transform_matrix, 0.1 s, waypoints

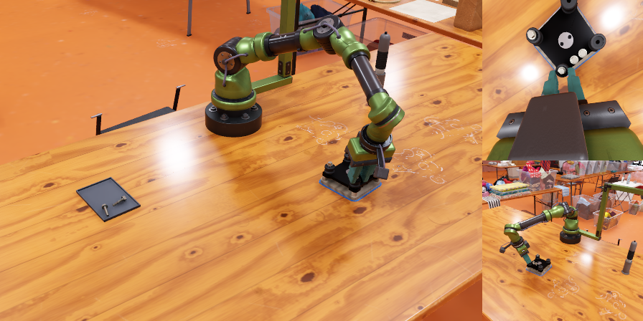R 479 25 69, -33 13 -93, 38 93 0, 21. Camera 1199 -852 815, -68 50 -54, 59 81 1
matrix: -0.865 0.378 -0.331 0.479 0.354 0.926 0.134 0.025 0.357 -0.001 -0.934 0.069; gripper: 0.021

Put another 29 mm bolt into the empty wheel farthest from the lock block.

matrix: -0.865 0.378 -0.330 0.479 0.354 0.926 0.132 0.025 0.355 -0.002 -0.935 0.076
